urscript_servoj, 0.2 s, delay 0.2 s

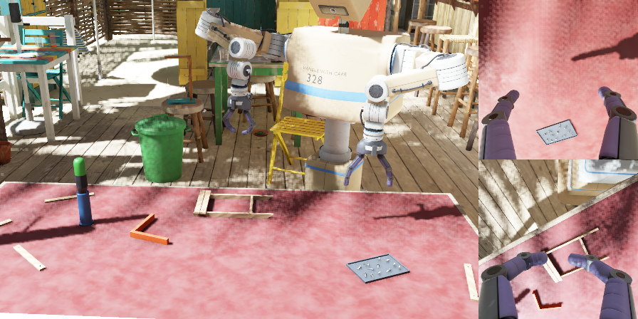R joints 115 33 -114 118 -72 13 83, 348 -236 223, 0 0 -100, 0 100 0, 27, tips 0 -23 130, 0 21 130. L joints 101 37 -112 120 -72 -2 114, 332 249 150, 1 0 -100, -54 84 -1, 122, tips 0 70 146, 0 -69 147. Torso joints 533. Base. Camera 1816 722 828, -78 -51 -37, -55 84 0
servoj([2.0076, 0.5678, -1.9840, 2.0593, -1.2489, 0.2298, 1.4561]) # right
rq_move(200) # right
set_thumb([0.000, -0.023, 0.130]) # right
set_index([0.000, 0.021, 0.130]) # right
servoj([1.7615, 0.6387, -1.9610, 2.0924, -1.2512, -0.0331, 1.9896]) # left
rq_move(8) # left
set_thumb([0.000, 0.070, 0.146]) # left
set_index([0.000, -0.069, 0.147]) # left
set_torso([0.533])
set_base([0.000, 0.000, 0.0000])

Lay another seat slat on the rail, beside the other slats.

set_index([0.000, 0.021, 0.131]) # right
servoj([1.7656, 0.8882, -2.0185, 2.0502, -1.2268, -0.1462, 1.6306]) # left
rq_move(87) # left
set_thumb([0.000, 0.050, 0.149]) # left
set_index([0.000, -0.040, 0.149]) # left
set_base([0.000, 0.000, -0.0001])
